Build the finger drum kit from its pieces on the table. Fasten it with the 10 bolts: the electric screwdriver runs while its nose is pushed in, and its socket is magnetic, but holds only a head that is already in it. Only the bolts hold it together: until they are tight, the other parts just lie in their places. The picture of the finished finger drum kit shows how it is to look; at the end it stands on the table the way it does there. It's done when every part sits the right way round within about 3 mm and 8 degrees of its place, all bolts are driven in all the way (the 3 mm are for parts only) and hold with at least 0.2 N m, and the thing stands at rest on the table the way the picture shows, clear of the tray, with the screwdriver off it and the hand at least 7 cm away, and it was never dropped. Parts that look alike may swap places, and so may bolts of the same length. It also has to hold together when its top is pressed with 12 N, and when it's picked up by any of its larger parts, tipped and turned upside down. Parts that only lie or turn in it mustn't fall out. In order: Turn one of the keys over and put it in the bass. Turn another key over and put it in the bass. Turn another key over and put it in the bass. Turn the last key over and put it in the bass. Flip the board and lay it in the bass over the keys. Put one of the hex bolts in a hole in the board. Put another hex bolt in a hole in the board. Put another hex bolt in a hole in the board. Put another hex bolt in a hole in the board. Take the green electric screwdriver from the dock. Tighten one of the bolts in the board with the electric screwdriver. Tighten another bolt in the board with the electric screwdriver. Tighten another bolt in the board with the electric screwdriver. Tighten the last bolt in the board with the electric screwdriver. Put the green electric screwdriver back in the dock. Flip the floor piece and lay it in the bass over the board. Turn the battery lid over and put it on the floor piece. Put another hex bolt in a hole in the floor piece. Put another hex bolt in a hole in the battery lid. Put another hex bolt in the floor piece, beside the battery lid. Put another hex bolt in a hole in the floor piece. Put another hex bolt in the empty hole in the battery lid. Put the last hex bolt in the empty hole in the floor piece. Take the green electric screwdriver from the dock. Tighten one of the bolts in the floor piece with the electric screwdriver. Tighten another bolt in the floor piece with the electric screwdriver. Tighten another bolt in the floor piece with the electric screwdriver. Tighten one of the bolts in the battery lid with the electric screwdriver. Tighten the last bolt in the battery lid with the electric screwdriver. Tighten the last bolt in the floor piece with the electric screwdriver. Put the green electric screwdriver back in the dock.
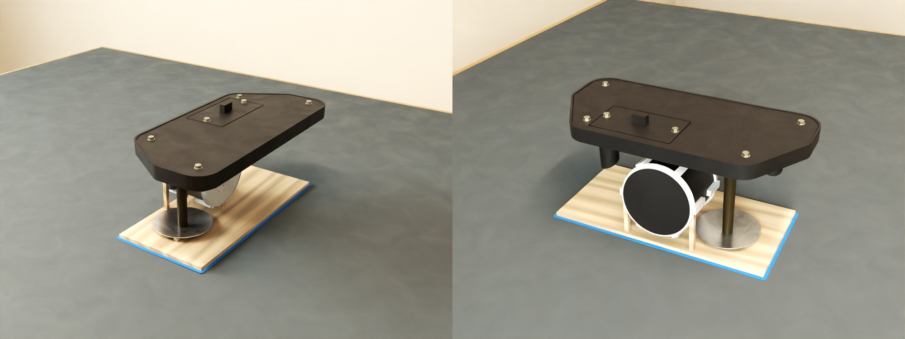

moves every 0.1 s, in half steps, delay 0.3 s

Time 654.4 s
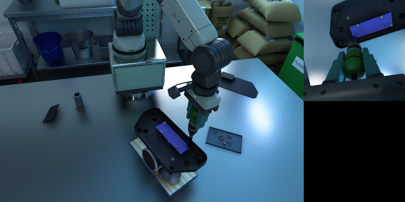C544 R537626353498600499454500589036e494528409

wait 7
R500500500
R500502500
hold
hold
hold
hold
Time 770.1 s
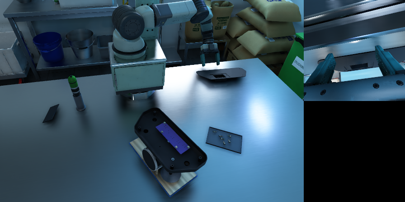C544 R599689524511569429599500516086e558598511

R509474477513470512460
R516472466520456517460
R516474463522450520460
R514476461522446523461e518428404
R514482461521446524473
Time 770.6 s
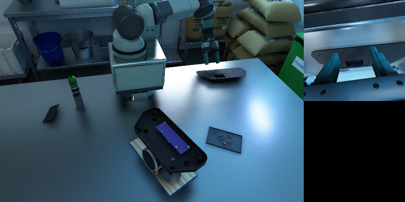C544 R600683521518574436595504531058e561589506

R512490461518446527500
R512494458513446528500
R512500458509446529500
R512504458507446530500e504500418
R509506455504446533500
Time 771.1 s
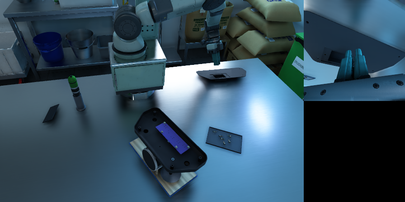C544 R604679510525589462566513574008e564571481

R508508457502446533500
R508510457499448530500
R505512456496450527500
R506510464497458524500
R505506475497470518500
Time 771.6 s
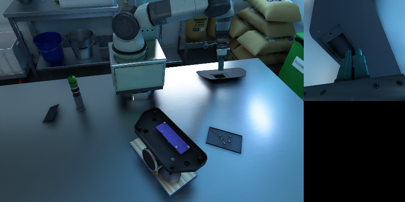C544 R606680499513596476516522596008e565571461

R502502487498484510500
R500500494
hold
hold
hold
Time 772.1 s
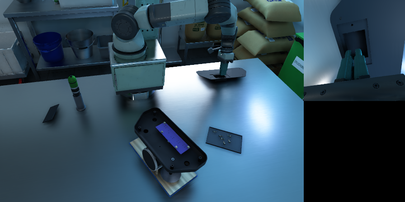C544 R607682492504597476485524596008e566575455

hold
hold
R500500500500498500500
hold
hold
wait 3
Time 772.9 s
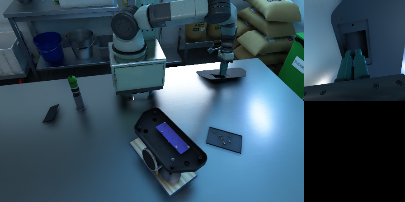C544 R607682492504597476484524596008e566575454

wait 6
R500502500
R500508500
R501514502e504516499
R501520502
R498524501
R498520501
R498518501500502500532
R500512500
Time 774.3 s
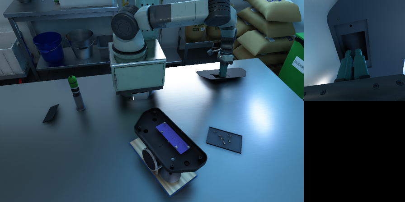C544 R607685492504597476484524596008e566578454

hold
hold
hold
hold
hold
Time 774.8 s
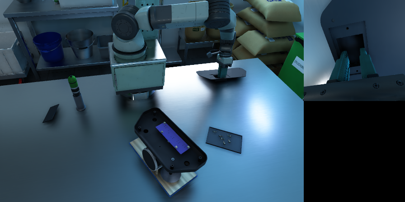C544 R607689492504597476485524596026e567580455

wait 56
R500494500
R500478500
R496456495
R482438479502506499500
R469428461503510500500e473434450
R461428451503512500500
R459424446503514500500
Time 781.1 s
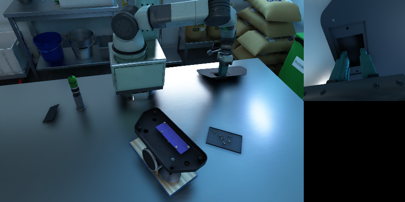C544 R607684492504597476485524596026e566576455

R455426441504514502500
R454430439504514502500e444434440
R456430435503516500500
R460434431503516500500
R466436426504518502500
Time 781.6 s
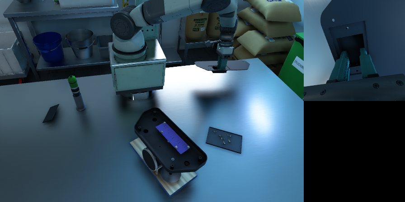C544 R597664479502598479496522598026e556557441

R470438421504518502500e426452447
R470444415503518500500
R472454411503518500500
R471462407504520499500e427472454
R468472404504520499500
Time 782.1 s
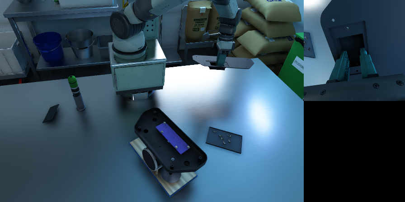C544 R587648461499598482510518598026e537541426

R469484405504518499500
R468490404504518499500
R464496405503518500500e441496464
R458498410503518500500
R449500412504518499500
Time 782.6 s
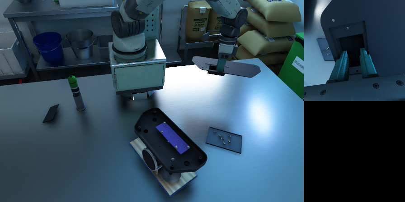C544 R578637434496599486528514595026e518534415

R444498416503518497500
R444498419502516499500
R441500421502516499500e438500479
R437504422503516497500
R435508427503516497500
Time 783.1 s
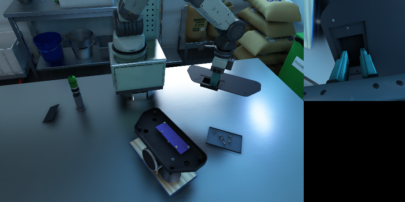C544 R565637410495599491544511589026e502532407

R429516429504518499500
R426522432503518497500
R426524437503516497500e442514484
R421524438502518499500
R422524445502518499500
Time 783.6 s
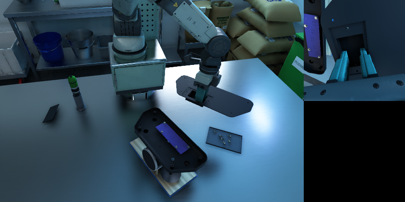C544 R548639389495600494558507581026e485533402

R416526448503518497500e440516491
R413528448503520497500
R415528449503520497500
R419526454502520496500
R432522463502516496500e451520497
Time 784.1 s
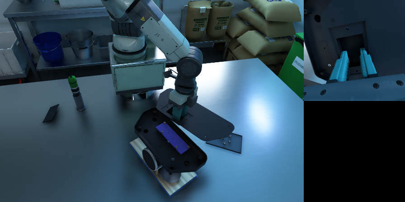C544 R527646373497600498570504571026e469536399

R454522476502510499500
R480520488
R495512497500502500500
hold
R500500500
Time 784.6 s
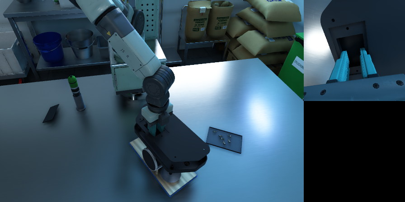C544 R508653362499600500580500559026e457541397

hold
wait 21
R502504499502500499500
R503516500503500495500
R504526502504500492500
R503528503502502493500
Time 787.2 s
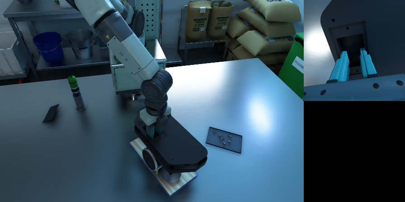C544 R507655362499600501581500559026e457542397

R504522502502502496500
R503514500
R499510498
hold
R497500497
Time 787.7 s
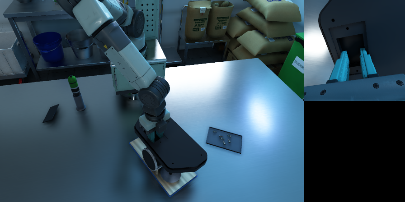C544 R508661362504600503581495558026e455547394

hold
hold
R500500500498500501500
R500500500497500503500
R500502500498500504500
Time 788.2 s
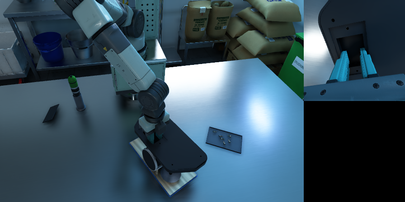C544 R507662362504600503581495558026e455548393

R500502500498500504500
R500504497497500503500
R499504498497500503500
hold
hold
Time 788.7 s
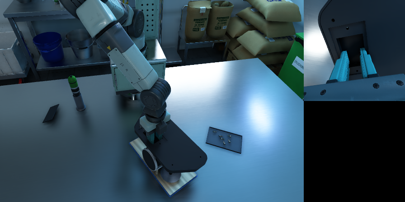C544 R507663362501600501581499558026e457547393

hold
hold
hold
R500502500500500500490
R500502500500500500490
R500502500500500500490
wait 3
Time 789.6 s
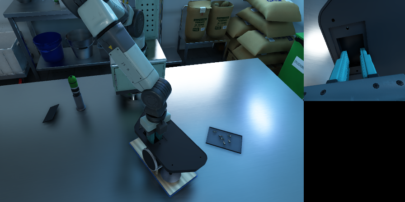C544 R507663361500600500581500558026e458546393

R500500500
hold
R500500500500500500505
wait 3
R500500500500500500497
hold
hold
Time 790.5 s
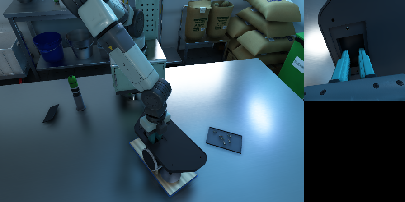C544 R507663361500600500581500558021e458547393

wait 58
R500498500
R500482500e492494506
R496462501500502500500
R467458507500518500500
R431462514500536500500
R406474519500550500500e453458553
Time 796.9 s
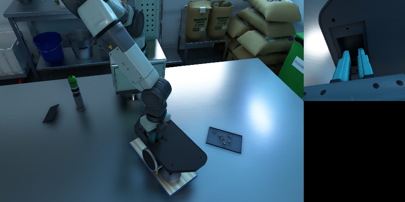C544 R507661361500600500581500558018e458546394

R400486522500554500497
R398494521501554502507
R393496520501554502490
R398498519500552500495e458482543
R398496519500550500493
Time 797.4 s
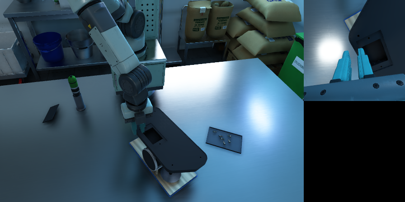C544 R489653365500600500596500528018e449536405

R395496521500550500500
R396496523500548500500
R397498527500546500500e464492541
R397502533501546502493
R402504539501546502500
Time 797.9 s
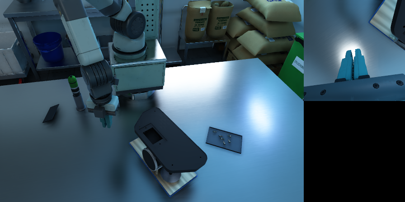C544 R461652371500600500598500479007e438530418

R403506543500546500500
R407510548500546500500e468500540
R411514549500544500500
R415522554500544500500
R417530560501546502500
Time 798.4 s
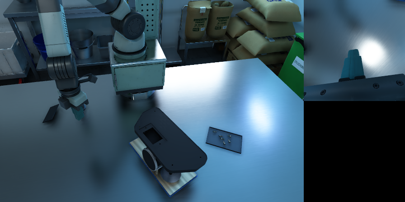C544 R436652379500600501582500443000e430528429

R424536562500546503500
R428544566498546501500e463522521
R435552568500544500500
R439556567500544500500
R445556565501542502500
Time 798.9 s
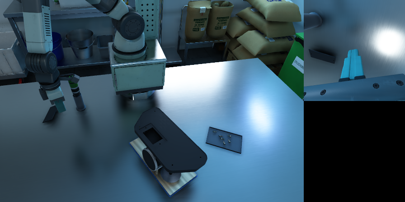C544 R410659395500600500547500412000e421531436

R450552558501538502500
R461540546500528500500
R475526532500518500500
R487514516500510500500
hold
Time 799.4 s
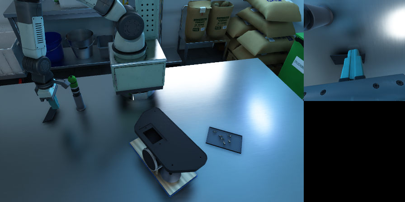C544 R396673412500600501512500401000e411540440

R500500500
R500500500501500502500
hold
hold
hold
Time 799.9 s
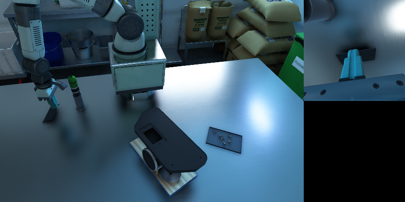C544 R391678417501600500499500400000e408543441

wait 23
R502508499
R503520497
R503526497
R504526499
R502522499
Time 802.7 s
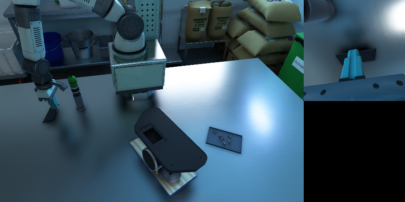C544 R391679417500600501499501400000e408543440

R502514499
R504512499
R508512501
R510514499
R510514499
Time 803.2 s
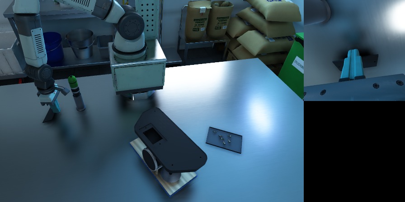C544 R392685417500600501499501400000e406548436

R508514501
R506512500
R507512499
R504512499
R503510500
